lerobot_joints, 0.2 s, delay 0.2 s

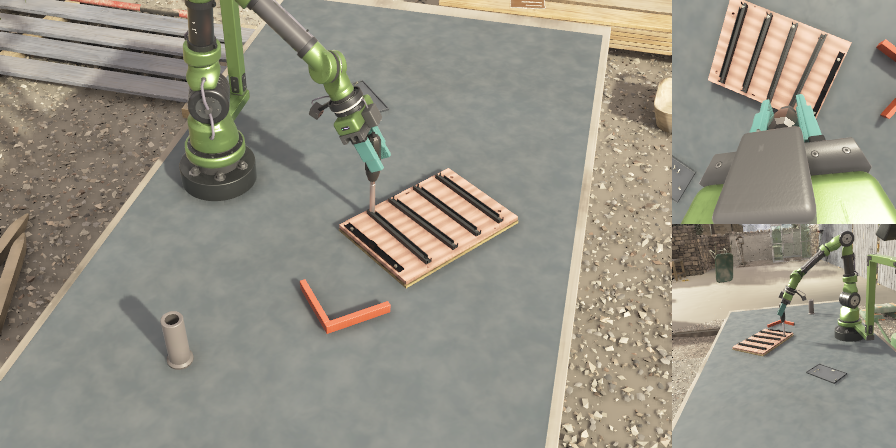R joints -22 -2 -30 129 -3 27 -14, 384 -49 166, 48 -3 -88, -7 -100 -1, 34. Camera 716 -1380 1203, -23 71 -66, 96 29 -2
{"j1.pos": -21.5, "j2.pos": -1.6, "j3.pos": -29.7, "j4.pos": 129.4, "j5.pos": -3.0, "j6.pos": 26.8, "j7.pos": -14.3, "grip.pos": 37}

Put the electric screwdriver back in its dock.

{"j1.pos": -21.4, "j2.pos": -2.2, "j3.pos": -30.1, "j4.pos": 128.9, "j5.pos": -1.3, "j6.pos": 28.1, "j7.pos": -18.8, "grip.pos": 0}
